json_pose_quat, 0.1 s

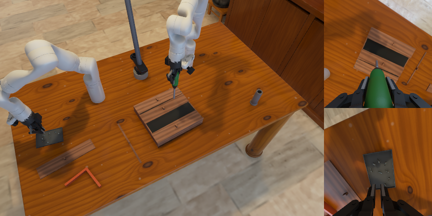R 220 -678 867, 8 13 -99, -94 33 -3, 10. L 380 42 1074, 1 -2 -100, 50 -86 2, 38. Camera 1078 -391 1966, -51 27 -82, 45 89 1
{"right": {"position": [0.220, -0.678, 0.867], "rotation": [0.071, -0.578, 0.813, 0.033], "gripper": 0.010}, "left": {"position": [0.380, 0.042, 1.074], "rotation": [0.010, 0.966, 0.260, 0.003], "gripper": 0.038}}

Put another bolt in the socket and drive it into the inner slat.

{"right": {"position": [0.200, -0.687, 0.854], "rotation": [0.063, -0.492, 0.868, 0.032], "gripper": 0.013}, "left": {"position": [0.380, 0.042, 1.075], "rotation": [0.010, 0.966, 0.260, 0.004], "gripper": 0.000}}
